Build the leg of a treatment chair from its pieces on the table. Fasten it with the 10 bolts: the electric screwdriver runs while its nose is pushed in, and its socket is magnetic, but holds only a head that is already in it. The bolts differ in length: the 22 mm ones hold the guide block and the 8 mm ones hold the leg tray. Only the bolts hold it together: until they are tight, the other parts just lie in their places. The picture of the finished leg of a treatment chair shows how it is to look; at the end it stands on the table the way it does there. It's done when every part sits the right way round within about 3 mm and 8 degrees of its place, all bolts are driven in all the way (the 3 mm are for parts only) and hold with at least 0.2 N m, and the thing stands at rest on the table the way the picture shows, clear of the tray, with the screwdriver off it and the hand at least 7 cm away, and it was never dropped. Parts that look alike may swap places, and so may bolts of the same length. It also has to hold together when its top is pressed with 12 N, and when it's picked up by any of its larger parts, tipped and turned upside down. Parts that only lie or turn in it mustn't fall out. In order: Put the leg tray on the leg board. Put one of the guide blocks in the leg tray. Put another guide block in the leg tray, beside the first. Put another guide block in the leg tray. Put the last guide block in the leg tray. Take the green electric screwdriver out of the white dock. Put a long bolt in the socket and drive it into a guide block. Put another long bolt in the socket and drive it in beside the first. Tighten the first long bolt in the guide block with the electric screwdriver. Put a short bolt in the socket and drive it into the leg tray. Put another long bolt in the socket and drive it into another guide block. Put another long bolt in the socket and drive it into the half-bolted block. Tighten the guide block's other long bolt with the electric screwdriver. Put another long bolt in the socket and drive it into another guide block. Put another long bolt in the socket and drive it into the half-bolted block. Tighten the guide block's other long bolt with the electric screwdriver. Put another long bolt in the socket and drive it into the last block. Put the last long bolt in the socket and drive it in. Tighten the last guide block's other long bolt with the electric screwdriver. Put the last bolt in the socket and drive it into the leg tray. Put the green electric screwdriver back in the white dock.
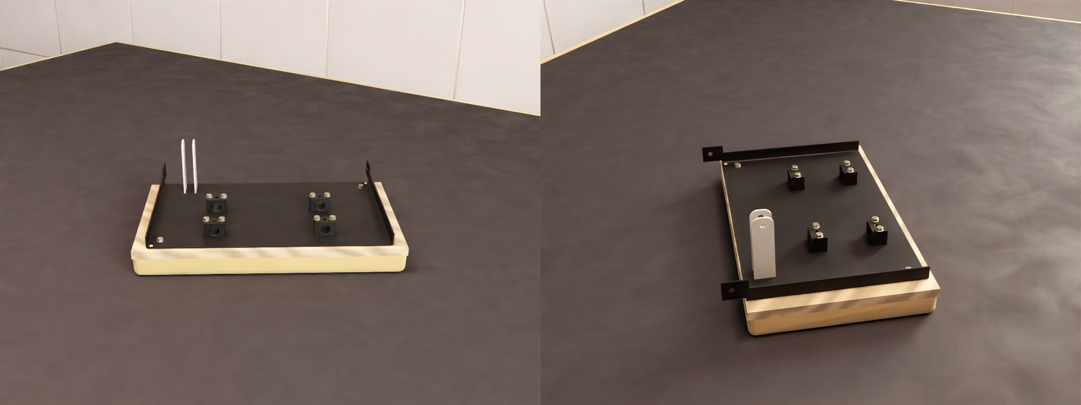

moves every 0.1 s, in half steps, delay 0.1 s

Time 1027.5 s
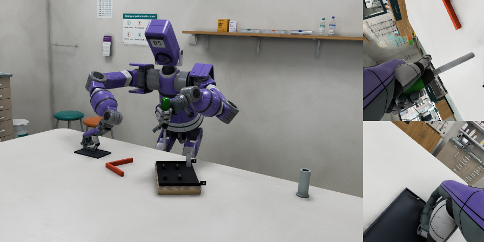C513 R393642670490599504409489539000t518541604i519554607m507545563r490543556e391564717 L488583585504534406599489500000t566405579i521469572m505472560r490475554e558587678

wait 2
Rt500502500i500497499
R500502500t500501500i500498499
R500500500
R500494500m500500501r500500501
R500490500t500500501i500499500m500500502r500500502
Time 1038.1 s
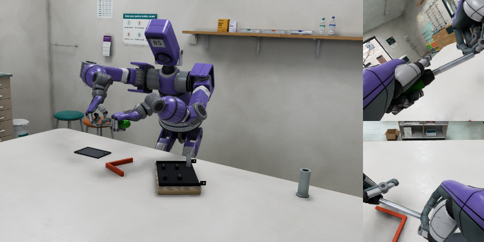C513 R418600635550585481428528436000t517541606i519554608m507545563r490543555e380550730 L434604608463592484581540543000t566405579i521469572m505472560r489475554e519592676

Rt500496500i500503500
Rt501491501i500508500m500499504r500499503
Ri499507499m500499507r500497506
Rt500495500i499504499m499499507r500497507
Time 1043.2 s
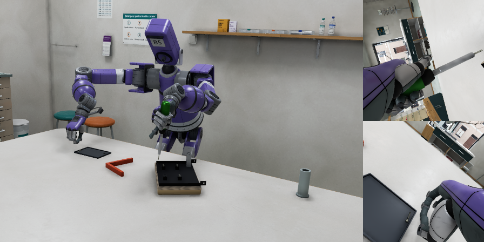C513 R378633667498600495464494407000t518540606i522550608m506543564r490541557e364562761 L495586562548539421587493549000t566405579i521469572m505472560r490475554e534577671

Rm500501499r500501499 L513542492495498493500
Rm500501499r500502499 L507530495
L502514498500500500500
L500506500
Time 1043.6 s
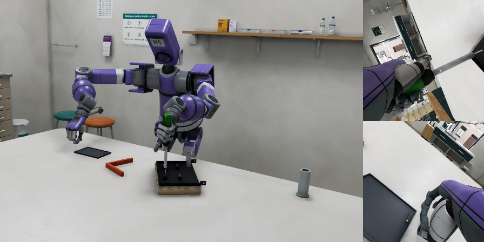C513 R378633667498600495464494407000t518540606i522550608m506545563r490543556e364562761 L497594560550533420586490550000t566405579i521469572m505472560r490475554e534580672

hold
L500498500502500502500
hold
hold
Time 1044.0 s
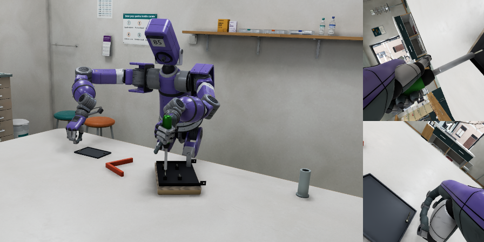C513 R378633667498600495464494407000t518540606i522550608m506545563r490544555e364562761 L497595560550533420586490550000t566405579i521469572m505472560r490475554e534580672

hold
hold
hold
hold
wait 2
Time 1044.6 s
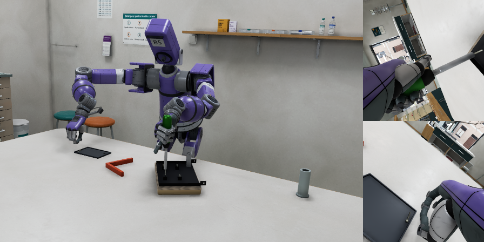C513 R378633667498600495464494407000t518540606i522550608m506545563r490544555e364562761 L497594560550533420586490550000t566405579i521469572m505472560r490475554e534580672

hold
hold
hold
hold
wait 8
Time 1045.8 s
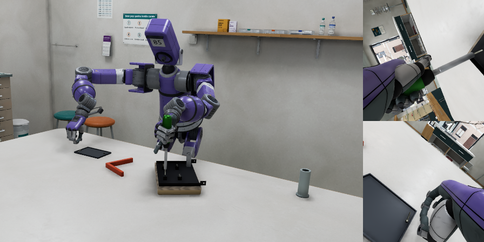C513 R378633667498600495464494407000t518540606i522550608m506545563r490544555e364562761 L497594560550533420586490550000t566405579i521469572m505472560r490475554e534580672

hold
hold
hold
hold
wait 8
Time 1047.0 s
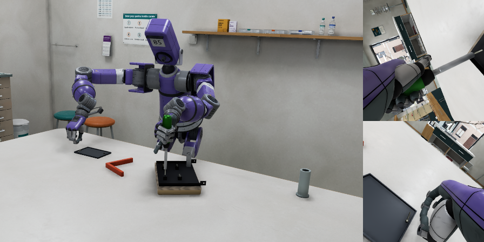C513 R378633667498600495464494407000t518540606i522550608m506545563r490544555e364562761 L497594560550533420586490550000t566405579i521469572m505472560r490475554e534580672

hold
hold
hold
hold
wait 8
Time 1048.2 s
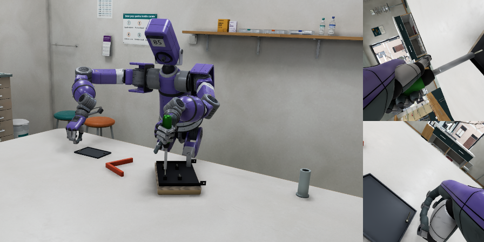C513 R378633667498600495464494407000t518540606i522550608m506545563r490544555e364562761 L497594560550533420586490550000t566405579i521469572m505472560r490475554e534580672

hold
hold
hold
hold
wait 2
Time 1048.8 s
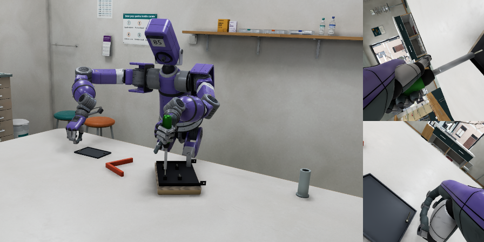C513 R378633667498600495464494407000t518540606i522550608m506545563r490544555e364562761 L497594560550533420586490550000t566405579i521469572m505472560r490475554e534580672

L500502502
L500504502
L500506500
L500506500
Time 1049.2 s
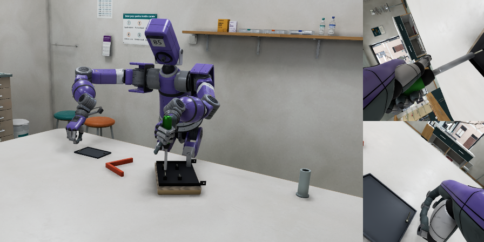C513 R378633667498600495464494407000t518540606i522550608m506545563r490544555e364562761 L497595560550533420586490550000t566405579i521469572m505472560r490475554e534581672

L500508502
L502506502
L502506500
L500508498
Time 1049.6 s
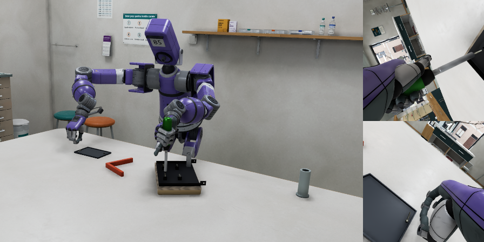C513 R378633667498600495464494407000t518540606i522550608m506545563r490544555e364562761 L498597560550533420586490550000t566405579i521469572m505472560r490475554e534581672

L500510498
L502510500
L502510500
L502508502
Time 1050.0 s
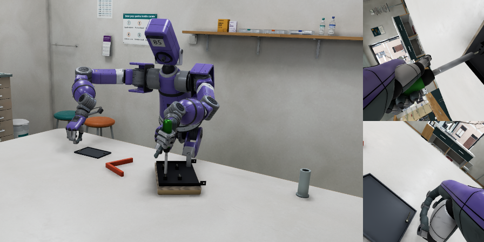C513 R378633667498600495464494407000t518540606i522550608m506545563r490544555e364562761 L498599560550533420586490550000t566405579i521469572m505472560r490475554e534582672

L500506502
L500504502
hold
hold
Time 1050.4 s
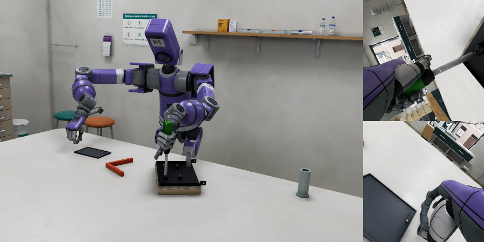C513 R378633667498600495464494407000t518540606i522550608m506545563r490544555e364562761 L498600560550533420586490550000t566405579i521469572m505472560r490475554e534583672

hold
hold
L500498500
hold
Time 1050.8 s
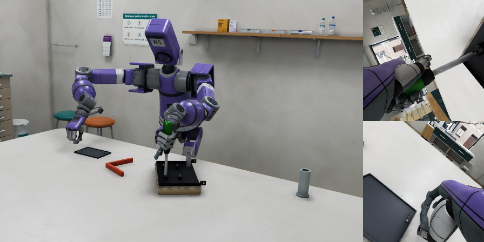C513 R378633667498600495464494407000t518540606i522550608m506545563r490544555e364562761 L498600560550534420586490550000t566405579i521469572m505472560r490475554e534583672

hold
hold
hold
hold
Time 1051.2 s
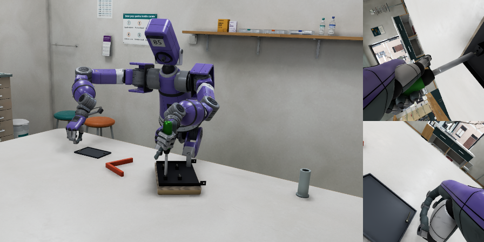C513 R378633667498600495464494407000t518540606i522550608m506545563r490544555e364562761 L498600560550533420586490550000t566405579i521469572m505472560r490475554e534583672

hold
hold
hold
hold
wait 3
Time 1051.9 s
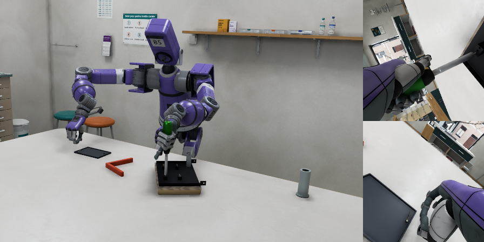C513 R378633667498600495464494407000t518540606i522550608m506545563r490544555e364562761 L498600560550533420586490550000t566405579i521469572m505472560r490475554e534583672

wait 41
L500500500
L500504500
L500508502
L500510502
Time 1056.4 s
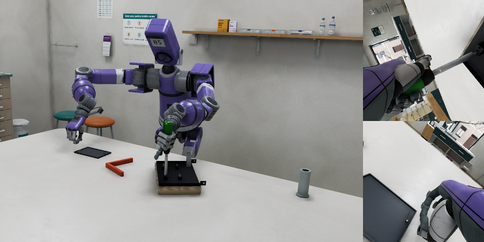C513 R378633667498600495464494407000t518540606i522550608m506545563r490544555e364562761 L498600560550533420586490550000t566405579i521469572m505472560r490475554e534583672

L500514500
hold
L498512500
hold
